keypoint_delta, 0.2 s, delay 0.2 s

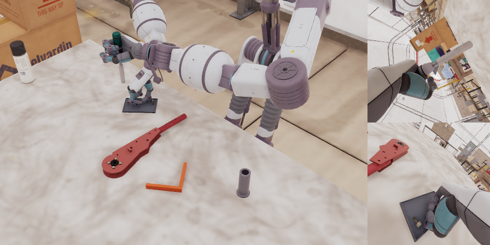R -221 1207 1502, 1 100 0, -86 1 -52, 0, tips 24 49 132, 27 68 135, 8 56 79. L -324 806 1290, -96 0 -28, 28 9 -96, 0, tips 47 -76 128, 30 -50 81, 8 -50 80. Base. Camera 1970, -2 66 75, 100 3 0

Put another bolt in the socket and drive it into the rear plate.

R500502500498499500498499500t501502500i500498500m500499505 L499500499501501501501501501t499497498i501492493m500497497 B500500500
